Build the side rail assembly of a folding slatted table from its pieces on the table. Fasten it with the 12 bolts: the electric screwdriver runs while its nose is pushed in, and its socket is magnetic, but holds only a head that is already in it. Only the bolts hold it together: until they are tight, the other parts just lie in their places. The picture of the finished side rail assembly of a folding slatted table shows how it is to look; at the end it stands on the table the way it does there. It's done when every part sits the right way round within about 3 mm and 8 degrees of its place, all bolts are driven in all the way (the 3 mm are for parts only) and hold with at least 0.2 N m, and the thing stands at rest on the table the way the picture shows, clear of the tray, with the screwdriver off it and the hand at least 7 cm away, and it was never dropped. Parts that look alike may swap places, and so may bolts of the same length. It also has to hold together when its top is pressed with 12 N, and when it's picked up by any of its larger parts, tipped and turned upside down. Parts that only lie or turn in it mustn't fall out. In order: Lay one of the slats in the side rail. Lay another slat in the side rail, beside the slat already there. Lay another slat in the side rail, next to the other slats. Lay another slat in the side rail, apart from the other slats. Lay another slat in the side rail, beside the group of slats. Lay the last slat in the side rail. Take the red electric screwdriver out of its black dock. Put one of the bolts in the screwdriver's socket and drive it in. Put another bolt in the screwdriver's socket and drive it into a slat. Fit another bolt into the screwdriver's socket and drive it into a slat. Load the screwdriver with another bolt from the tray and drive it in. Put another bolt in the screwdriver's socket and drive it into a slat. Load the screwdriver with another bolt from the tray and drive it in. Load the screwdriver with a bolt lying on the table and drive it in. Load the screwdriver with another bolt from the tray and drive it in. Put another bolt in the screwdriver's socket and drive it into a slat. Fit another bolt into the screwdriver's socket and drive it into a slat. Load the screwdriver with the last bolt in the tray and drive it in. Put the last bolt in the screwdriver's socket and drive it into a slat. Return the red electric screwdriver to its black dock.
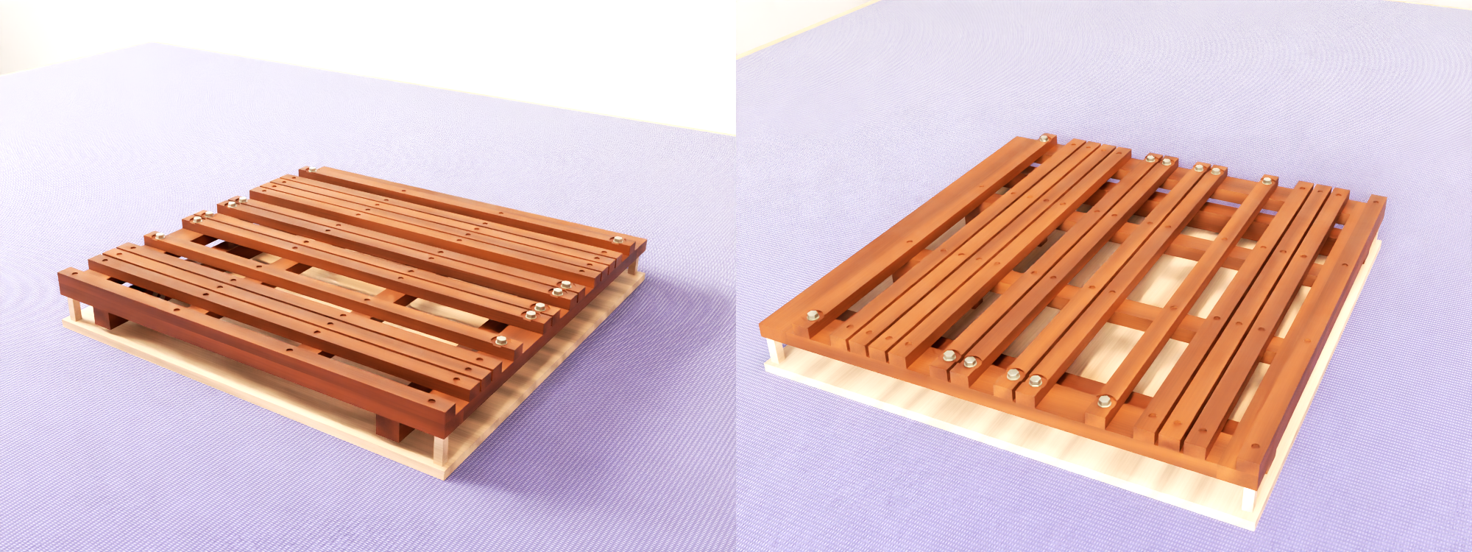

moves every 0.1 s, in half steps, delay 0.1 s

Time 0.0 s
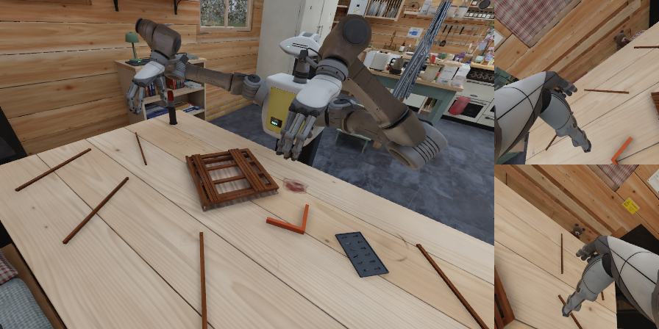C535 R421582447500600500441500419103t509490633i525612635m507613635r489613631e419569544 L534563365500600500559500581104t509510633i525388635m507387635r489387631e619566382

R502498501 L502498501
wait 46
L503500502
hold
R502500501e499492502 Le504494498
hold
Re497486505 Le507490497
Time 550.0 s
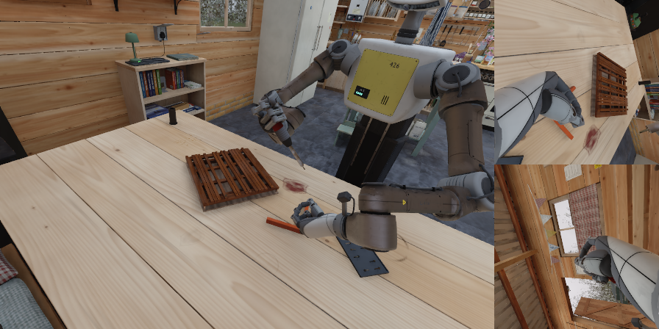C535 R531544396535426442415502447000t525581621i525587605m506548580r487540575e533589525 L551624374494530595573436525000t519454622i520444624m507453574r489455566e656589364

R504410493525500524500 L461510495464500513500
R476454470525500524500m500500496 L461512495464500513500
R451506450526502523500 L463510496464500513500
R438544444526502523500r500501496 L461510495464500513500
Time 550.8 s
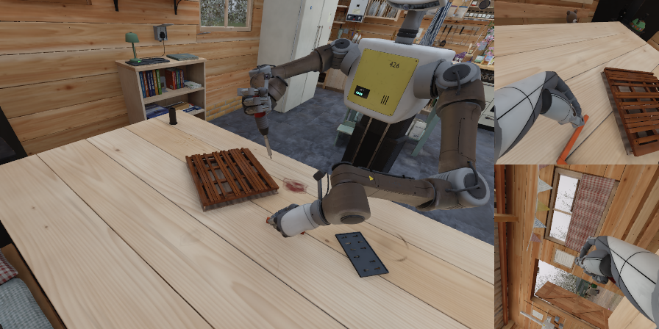C535 R518546381553465422416492447000t525581621i525587604m506548580r488540575e524568519 L533630369486571569583470548000t519454622i520444624m507453574r489455566e649589367

R473596479527504521500 L462512498466500514500
R479598485526504523500 L462512498465500516500
R486598489526502523500 L462512498463500515500
R490596494524502519500 L462512501463500515500
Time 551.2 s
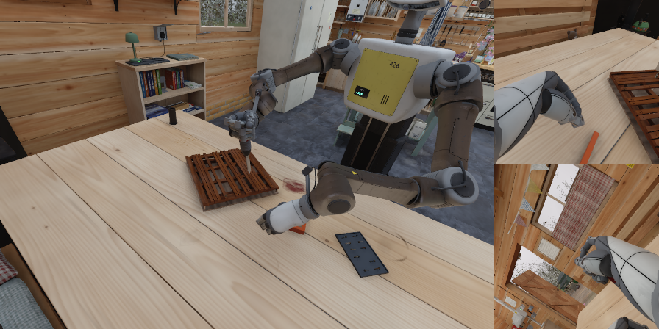C535 R513567376555488417417488446000t525581621i525587604m506548580r488540575e527573516 L525634366479585549585491552000t519454622i520444624m507453574r489455566e645592371

R495592497522502518500 L462512501466500514500
R499584497517502515500e542568481 L461514500466500514500
R498574499511502509500e567600475 L461514500466500514500
R500562504507502504500 L468512499475500511500
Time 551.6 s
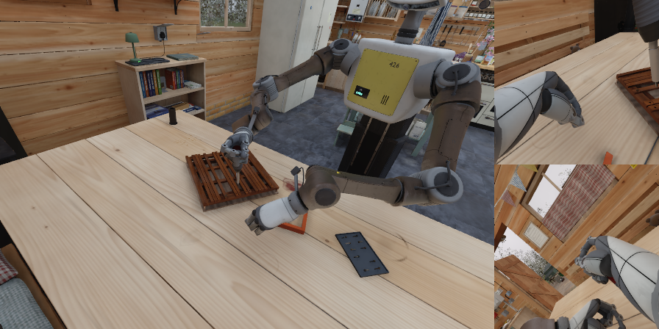C535 R512587375555506417418486445000t525581621i525587604m506548580r488540575e535586513 L516637365471592527585512551000t519454622i520444624m507453574r489455566e640596376

R501534505 L477508500487500506500
R502514504 L486502501493500503500
R503508502 L490502501496500502500
R502504501503502502500 L496502500
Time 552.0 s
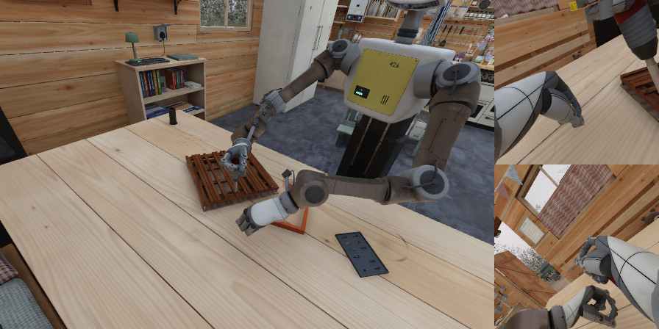C535 R511595375554507416418485445000t525581621i525587604m506548580r488540575e540593512 L511639364468593519585520549000t519454622i520444624m507453574r489455566e636596379

R503502502 L497500501499500502500
R503498502
R503500502 L499498502
hold
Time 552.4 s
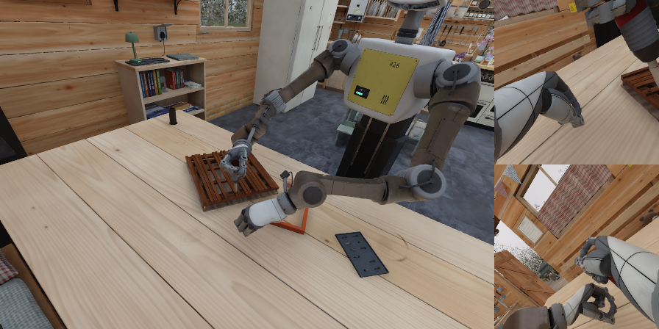C535 R511596375554508416417486446000t525581621i525587604m506548580r488540575e540593512 L510640363467593518585521549000t519454622i520444624m507453574r489455566e636596380

hold
hold
hold
hold
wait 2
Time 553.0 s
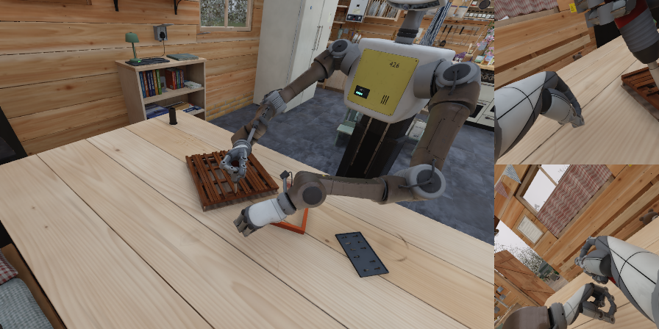C535 R511596375554508416417486446000t525581621i525587604m506548580r488540575e540593512 L509640363467593518585521549000t519454622i520444624m507453574r489455566e636596380

hold
hold
hold
hold
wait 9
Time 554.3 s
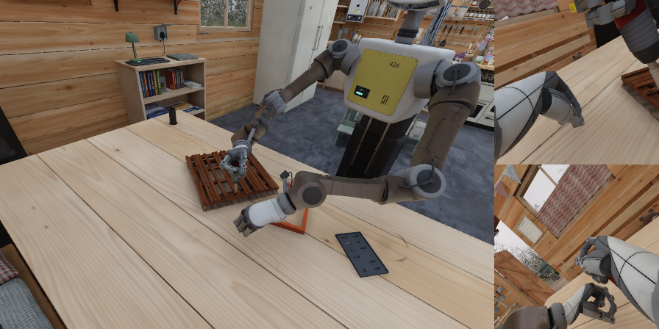C535 R511596375554508416417486446000t525581621i525587604m506548580r488540575e540593512 L509640363467593518585521549000t519454622i520444624m507453574r489455566e636596380

hold
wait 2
R506496501
R509498501
R506500501
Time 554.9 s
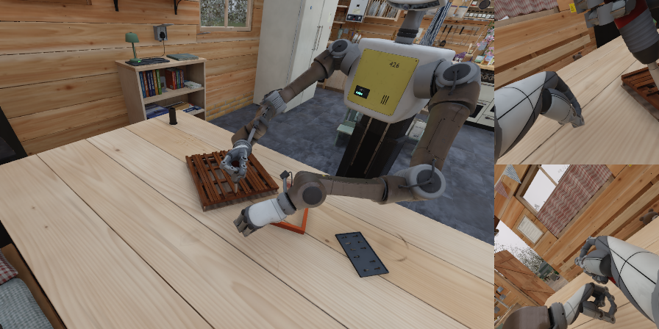C535 R512597374554508416417486446000t525581621i525587604m506548580r488540575e540593512 L509640363467593518585521549000t519454622i520444624m507453574r489455566e636596380

R503502502
R503502502
hold
R502498504
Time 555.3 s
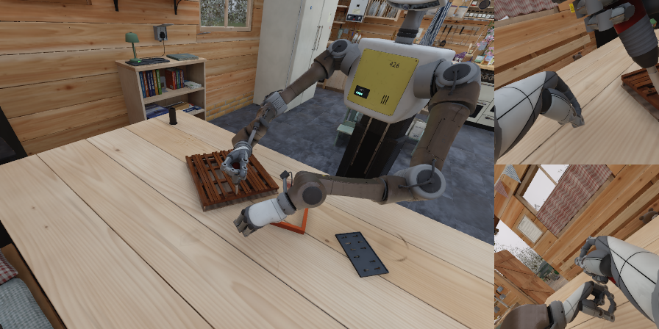C535 R512598374554508416417486446000t525581621i525587604m506548580r488540575e541594511 L509640363467593518585521549000t519454622i520444624m507453574r489455566e636596380

hold
R504498505
hold
R504496505
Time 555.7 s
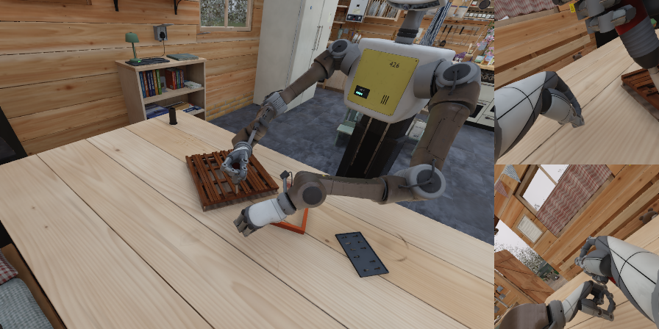C535 R512598375554508416417486446000t525581621i525587604m506548580r488540574e541594511 L509640363467593518585521549000t519454622i520444624m507453574r489455566e636596380

R503496507r500501496
R504494509497500501500
R505490515492500502500
R508484526485498502500
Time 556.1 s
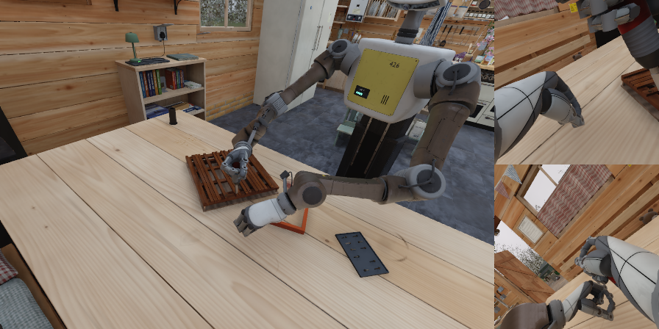C535 R512598376554506416417484446000t525581621i525587604m506548580r488540574e543597512 L509640363467593518585521549000t519454622i520444624m507453574r489455566e636596380

R508480537479500504500
R508478545475500503500
R507480546475500503500
R508484545475498503500
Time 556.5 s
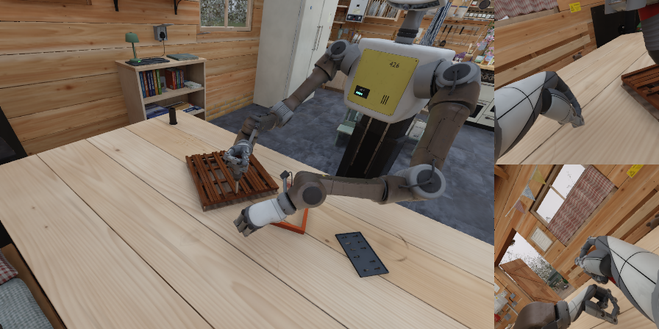C535 R513594384554494416418473450000t525581621i525587604m506548580r488540574e554608513 L509640363467593518585521549000t519454622i520444624m507453574r489455566e636596380

R507486544475498503500
R507488539477500503500i500493499
R507492535480500502500
R508494526485498502500
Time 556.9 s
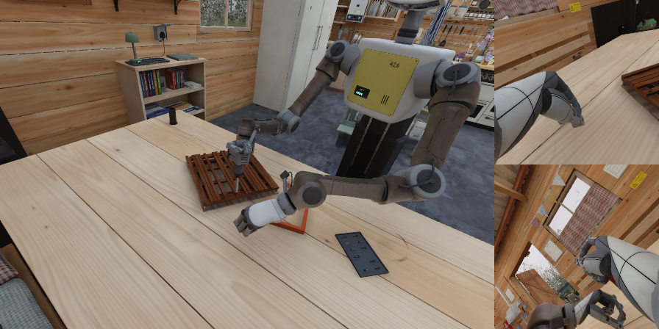C535 R514592392554482417418465455000t525581621i525587604m506548580r488540574e562613512 L509640363467593518585521549000t519454622i520444624m507453574r489455566e636596380

R504496516
R503498507497500501500
R502498504
R503498502500498500500
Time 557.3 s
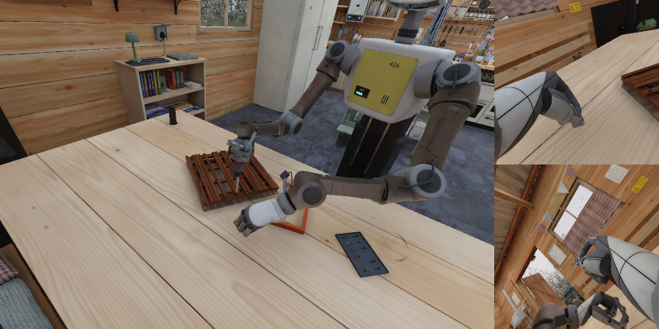C535 R515592395554478419419462457000t525581621i525586604m506548580r488540574e566615511 L509640363467593518585521549000t519454622i520444624m507453574r489455566e636596380

hold
hold
hold
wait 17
R503498502
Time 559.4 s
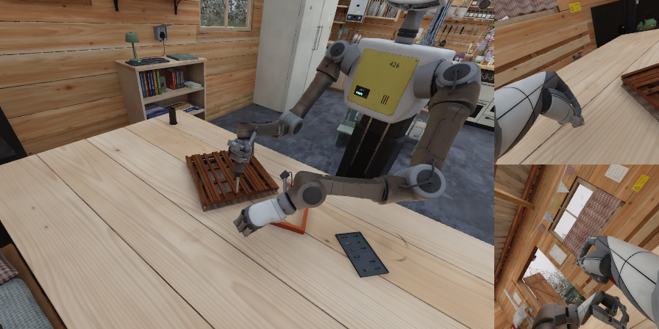C535 R515592395555478419419462456000t525581621i525586604m506548580r488540574e565615511 L509640363467593518585521549000t519454622i520444624m507453574r489455566e636596380

R503504502
R501506503
R501506503
R501508503
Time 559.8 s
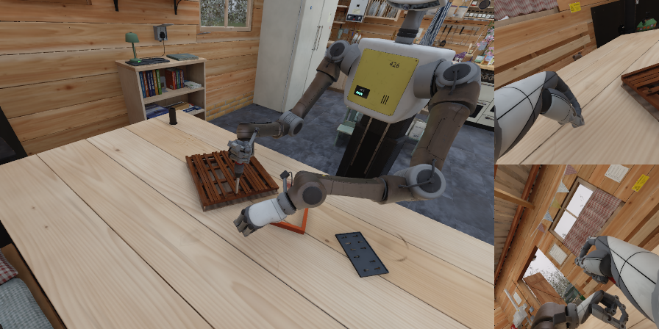C535 R515593395555478419419461456000t525581621i525586604m506548580r488540574e565615511 L509640363467593518585521549000t519454622i520444624m507453574r489455566e636596380

R501508503
Rr500501495
R501506503
hold
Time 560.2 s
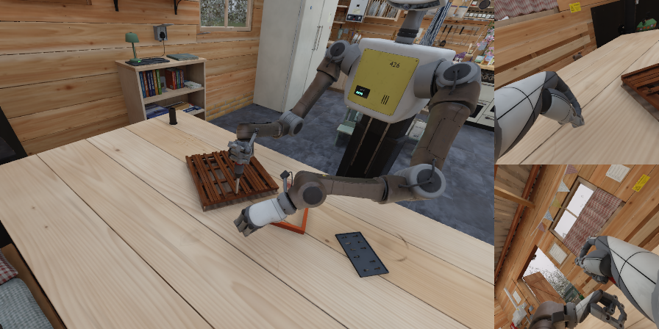C535 R515593395555479419419461456000t525582621i525586604m506548580r488540574e565615511 L509640363467593518585521549000t519454622i520444624m507453574r489455566e636596380

hold
hold
Re521504477
R500506504
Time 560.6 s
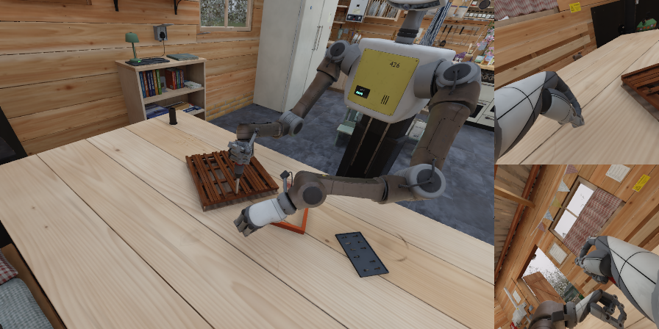C535 R515593395555479419420461455000t525582621i525586604m506548580r488540574e567615509 L509640363467593518585521549000t519454622i520444624m507453574r489455566e636596380

hold
R501506503
hold
R499506502
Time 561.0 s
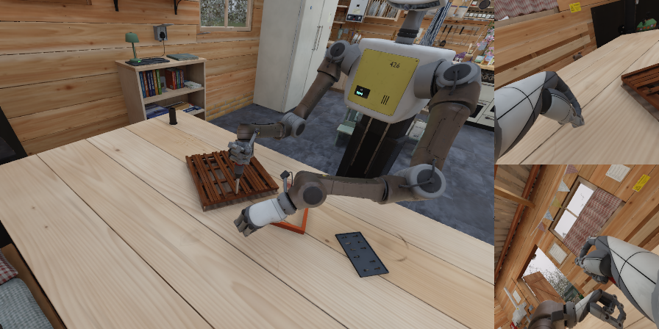C535 R515594395555479419420461455000t525582621i525586604m506548580r488540574e568616508 L509640363467593518585521549000t519454622i520444624m507453574r489455566e635596380

L512498500
R501506503 L531500495498504499500
L550500490498512496500
R501508503 L563500489499524495500
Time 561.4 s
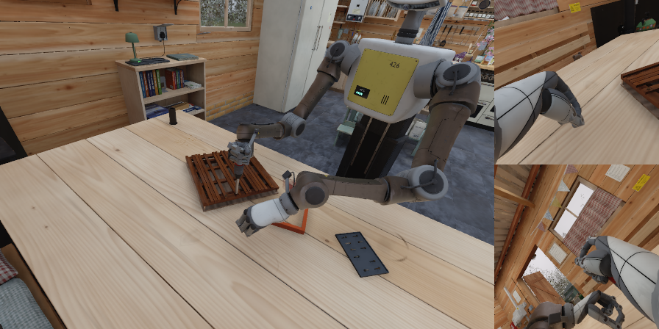C535 R515594394555479419420461455000t525582621i525586604m506548580r488540574e568616508 L514640363468593518586521547000t519454622i520444624m507453574r489455566e641597376

L563500489497532493500
R500506504 L561500488496536491500e538440436
L556496489496536491500
R500508504 L556494489496538491500
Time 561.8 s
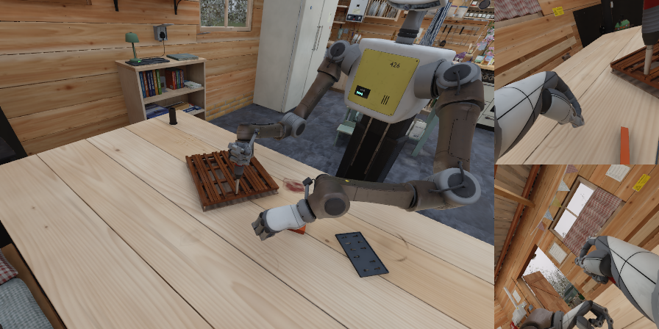C535 R515594394555479419420461455000t525582621i525586604m506548580r488540574e568616508 L527640360477595521595517526000t519454622i520444624m507453574r489455566e651587364

L555494491496538491500
L556494489497538489500
L555496491497538489500
L555494491496538491500t500501500i500499500m499500502r500501502
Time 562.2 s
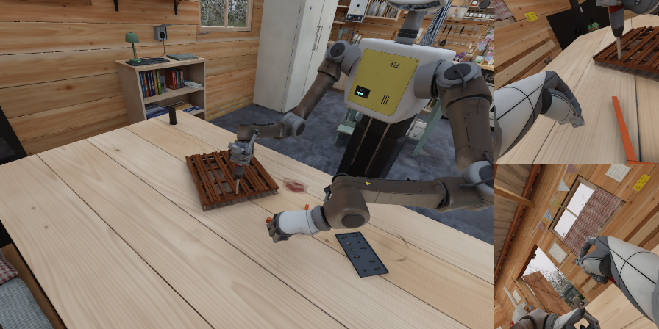C535 R515595394555479419420461455000t525582621i525586604m506548580r488540574e568616508 L539640358489597523599511500000t519454622i520444624m507453574r489455566e655576357

L553494492496538491500t499504500i499497500m499500505r500501504
R500506504 L553492492499538490500i499496500m500500505r500501504
L553492492497538489500m500500502r500500503
L553492492496538491500t500502500m500500502
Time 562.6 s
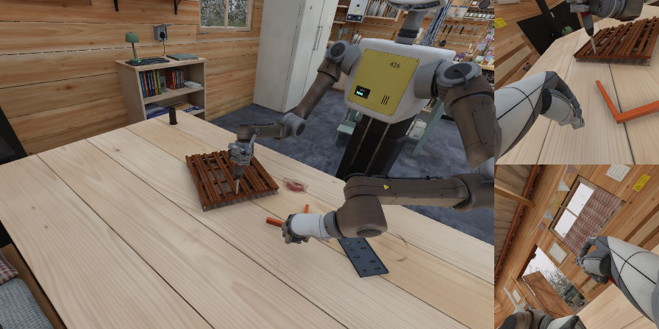C535 R515595394555479419420461455000t525582621i525586604m506548580r488540574e568616508 L551640356501598521596505473000t518458622i519440624m507453579r489457570e658572355

L552492494496538491500
R500508504 L552494494496538491500
L553494492496536491500e491482495
L555494493497536489500
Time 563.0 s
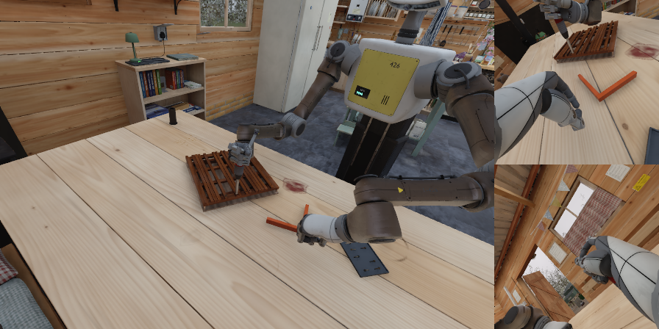C535 R515595394555479419420461455000t525582621i525586604m506548580r488540574e568616508 L562639355511598516585499448000t518459622i519439624m507453580r489456571e659569353

L556494492497538489500
L555496491496538491500
L555496493494538490500
L554496495494538490500
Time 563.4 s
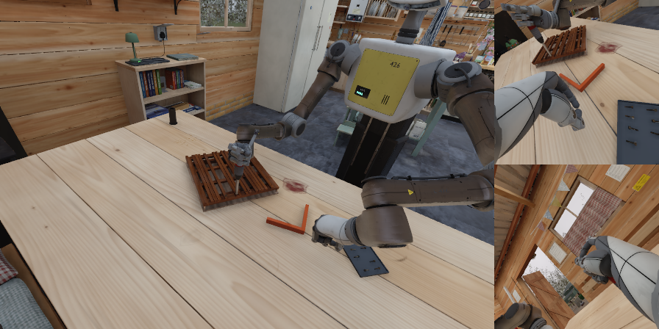C535 R515595394555479419420461455000t525582621i525586604m506548580r488540574e568615508 L573638353520597510571493430000t518459622i519439624m507453580r489456571e660567352

L554494495496536491500
L556496496496536491500
L557498494494538490500
R500506504 L557500494496538488500
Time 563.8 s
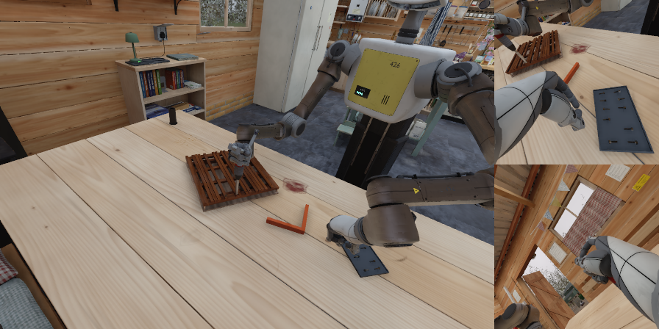C535 R515595394555479419420461455000t525582621i525586604m506548580r488540574e568615508 L587638351528596499546486413000t518459622i519439624m507453580r489456571e663564351

L555502493496538488500
L556508492496536491500e502492497
R500508504 L552520494496532491500
Rm500500496 L545536494497526493500
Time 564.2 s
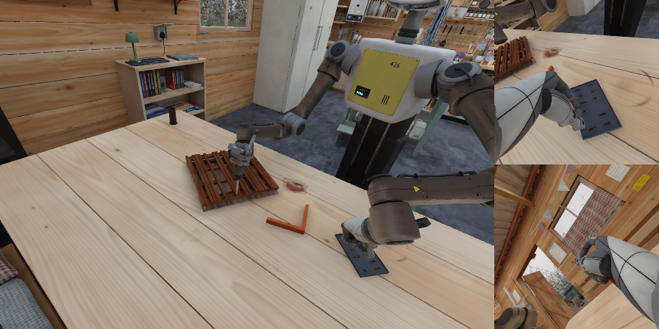C535 R515595394555479419420461455000t525581621i525586604m506547579r488539573e568615508 L597639349532594489523481405000t518459622i519439624m507453580r489456571e664563350

Rr499501495 L532540498499518495500
L516530500
L503518502498502499500
L501512503
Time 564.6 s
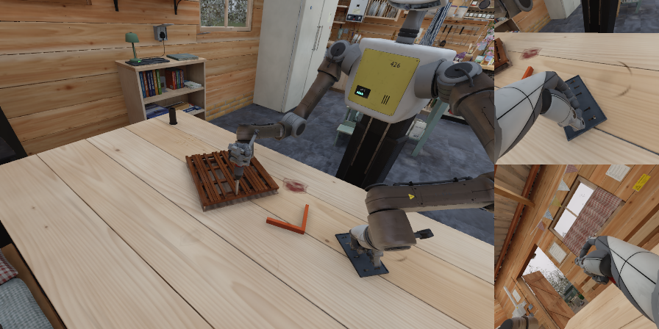C535 R515595394555480419420461455000t525581621i525586604m506547579r488539573e568615508 L604647348534593484510479403000t518459622i519439624m507453580r489456571e665566351

L501508503
L502504501
L502502501
R500508504
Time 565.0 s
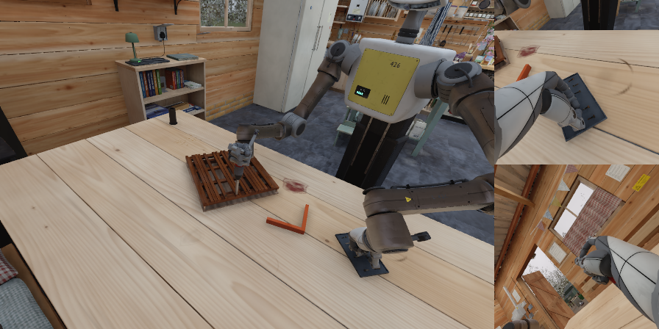C535 R515595394555480419420461455000t525581621i525586604m506547579r488539573e568615508 L605649348534593483510479403000t518459622i519439624m507453580r489456571e665567351

L499500502
hold
hold
hold
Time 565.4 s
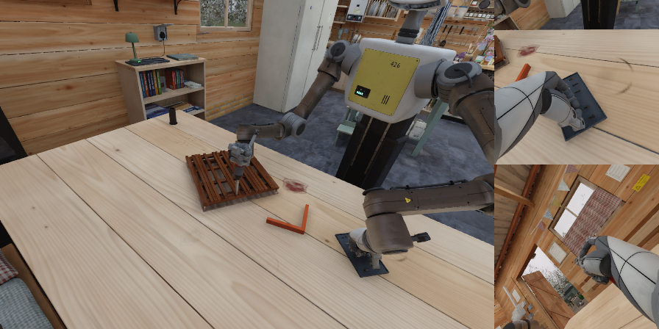C535 R515595394555480419420461455000t525581621i525586604m506547579r488539573e568615508 L604649348534593483510479403000t518459622i519439624m507453580r489456571e665567351

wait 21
L501498503
L505502503503502499500
L511506504506502501500
L516508505509500501500
L517506503509500501500
L511508502
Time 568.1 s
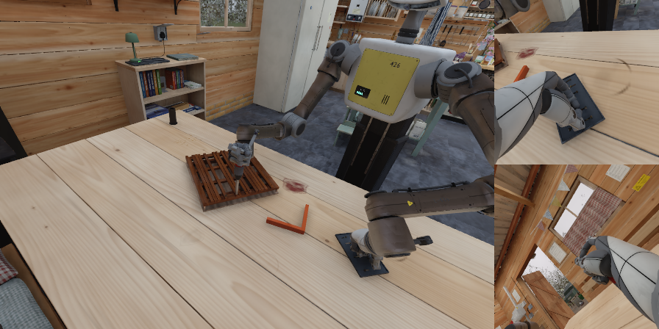C535 R515595394555480419420461455000t525581621i525586604m506547579r488539573e568615508 L607651349533594488509484402000t518459622i519439624m507453580r489456571e667568352

L503508502
L498508503
L499506502
Li500498501
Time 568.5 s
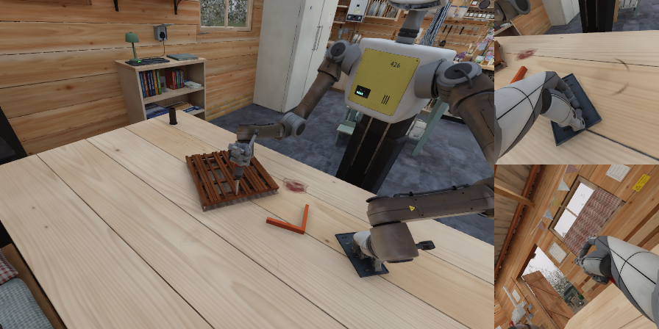C535 R515595395555480419420461455000t525581621i525586604m506547579r488539573e568615508 L608652349533594489509485401000t518459622i519441623m507453580r489456571e667569352

L500506500
hold
L502504501i499498502
Lt501496501i500502502
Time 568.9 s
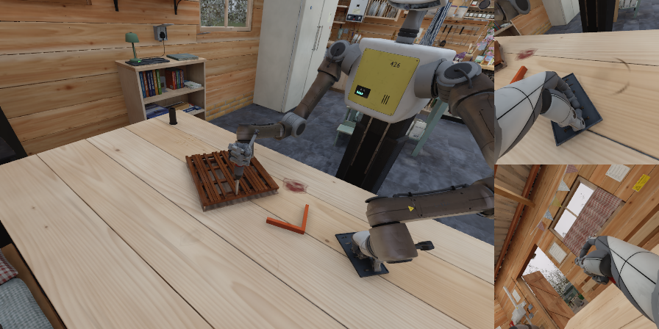C535 R515595395555480419420460455000t525581621i525586604m506547579r488539573e568615508 L608652349533594489509485401000t518459622i520441622m507453580r489456571e666569352

hold
Lt501496500i500503501
Lt500498499i500501500m500500499
Lt500495498i500504498m500500497r500500497
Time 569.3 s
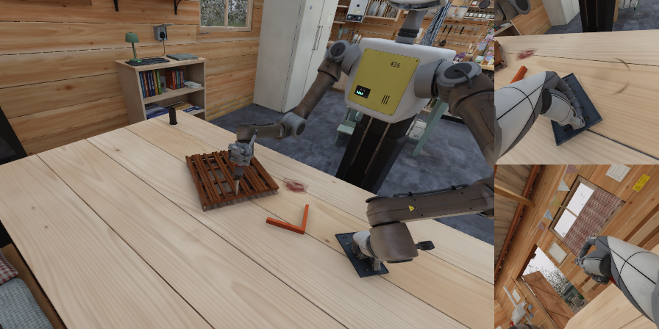C535 R515595395555480419420461455000t525581621i525586604m506547579r488539573e568615508 L608652349533594489509485402000t518457622i520444623m507453580r489456571e666569352

Lt500494498m500500496
L501502503t500494499r500500497
L501500503m500500497r500500497
L501494503m500500497r500500497
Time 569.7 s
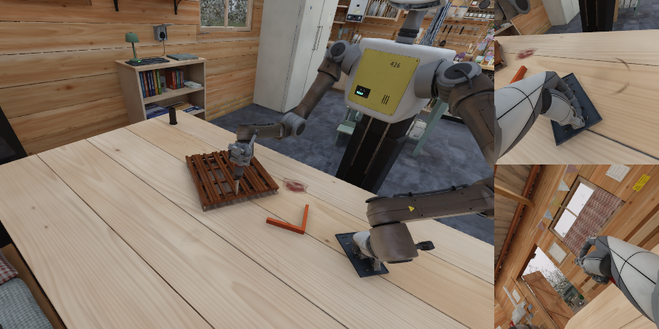C535 R515595394555480419420461455000t525581621i525586604m506547579r488539573e568615508 L608652349533594489509485402000t519456622i520444623m507453576r489456567e667569352

L501490503t500496499m500500497r500500497
L501484503t500496498m500500497r500499497
L499480502t500496498i501504498m500500497r500499497
L499480502t500496498m500500497
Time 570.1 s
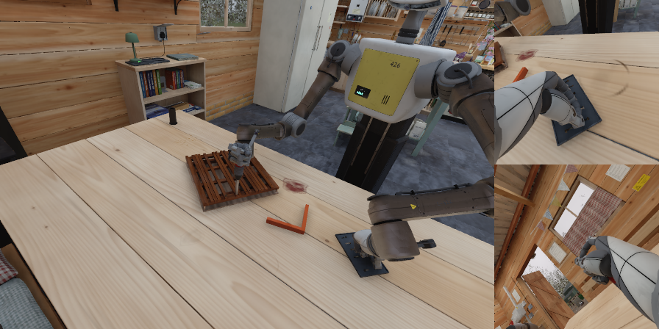C535 R515595394555480419420461455000t525581621i525586604m506547579r488539573e568615508 L608650349533594489509485402000t519455622i520444623m507453572r489455563e667567351

L501482503t500496498m500499497r500499498
L501488503t500496498
Lt500496498r500499499
Lt500495498
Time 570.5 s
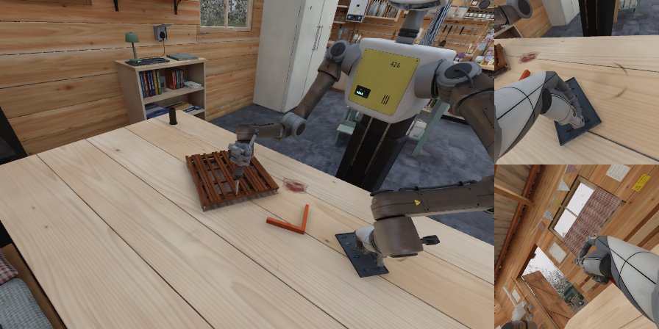C535 R515595394555480419420461455000t525581621i525586604m506547579r488539573e568615508 L608647349533594489509485402000t519456622i520444623m507452569r489454561e668566351

Lt500495498
Lt500495498
Lt500495498
Lt500496498
Lt500496498
Lt500495498
Lt500495498
Lt500495498
Lt500495498
Lt500495498
Lt500496498
Lt500496498
Lt500495498
Lt500495498
Lt500495498
Lt500496498
Lt500496498
Lt500495498
Lt500495498
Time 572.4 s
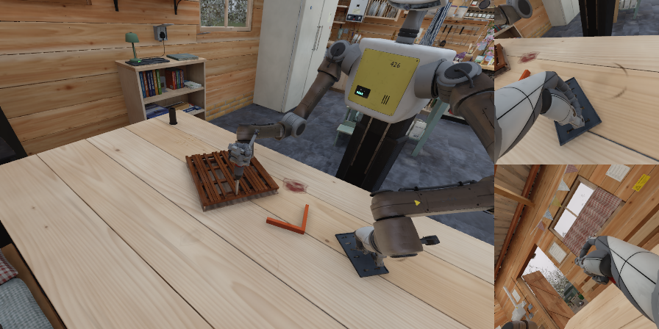C535 R515595394555480419420461455000t525581621i525586604m506547579r488539573e568615508 L608647349533594489509485402000t519456622i520444623m507452569r489454561e668566351

Lt500495498
Lt500495498
Lt500495498
Lt500496498
Lt500496498
Lt500495498
Lt500495498
Lt500495498
Lt500495498
Lt500495498
Lt500496498
Lt500496498
Lt500495498
Lt500495498
Lt500495498
Lt500495498
Lt500495498
Lt500496498
Lt500496498
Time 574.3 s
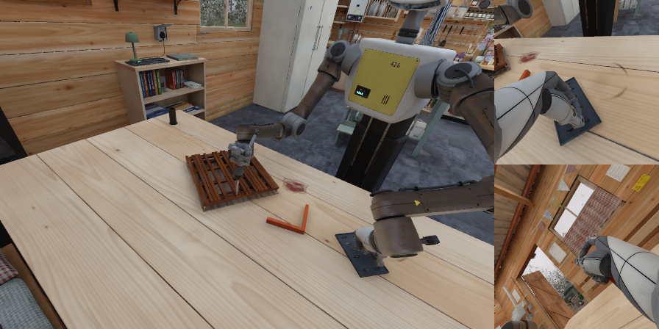C535 R515595394555480419420461455000t525581621i525586604m506547579r488539573e568615508 L608647349533594489509485402000t519456622i520444623m507452569r489454561e668566351

Lt500495498
Lt500495498
Lt500495498
Lt500495498
Lt500495498
Lt500496498
Lt500496498
Lt500495498
Lt500495498
Lt500495498
Lt500495498
Lt500495498
Lt500496498
Lt500496498
Lt500495498
Lt500495498
Lt500495498
Lt500495498
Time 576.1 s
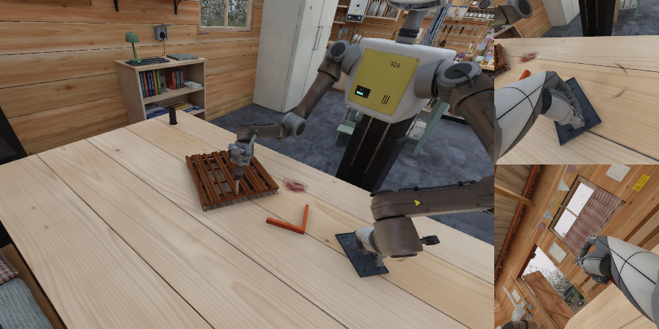C535 R515595394555480419420461455000t525581621i525586604m506547579r488539573e568615508 L608647349533594489509485402000t519456622i520444623m507452569r489454561e668566351

Lt500495498
Lt500496498
Lt500496498
Lt500495498
R498504503 L491490507498498499500t500495498
R498498503 L480478514497494501500t500495498
R500492504 L475468518493488500500t500495498
R501490505 L479464515491480499500t500495498
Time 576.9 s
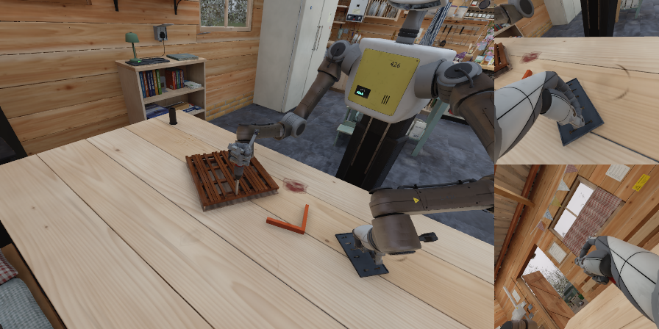C535 R515594394555480419420461455000t525581621i525586604m506547579r488539573e568615508 L605645350533594488512484402000t519456622i520444623m507452569r489454561e667565350

R501490505 L482462515488472500500t500496498e505476491
R502490504 L482460515487468502500t500496498
L482460515489464503500t500495498
R504490505499496502500 L483460513489462503500t500495498
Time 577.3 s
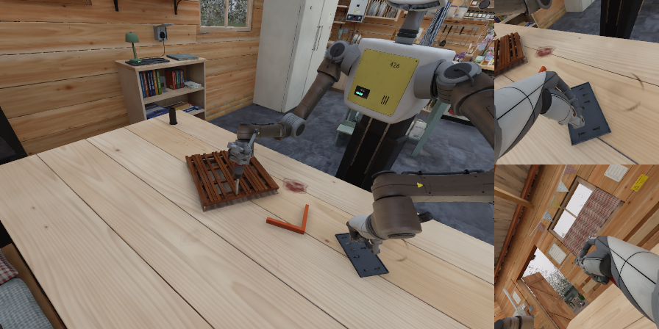C535 R515594395554478419419462456000t525581621i525586604m506547579r488539573e568616508 L601637352536592487531475408000t519456622i520444623m507452569r489454561e671560349

R504490505500492500500 L483462513491462504500t500495498
R503494507502492501500 L483464513492462505500t500495498
R501496505502498501500 L484464511494462506500t500495498
R499494502502504501500 L484462511496462507500t500496498
